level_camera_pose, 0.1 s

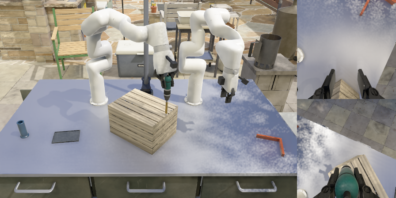R 92 596 1096, 18 90 -39, -90 -1 -44, 34. L 419 727 1183, 0 100 0, 18 0 -98, 50. Camera 976, 0 53 85, 100 0 0
R523649524518590461410499456034 L605682546500600500518500402050

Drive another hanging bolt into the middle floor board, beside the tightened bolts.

R523649524518590461410499456000
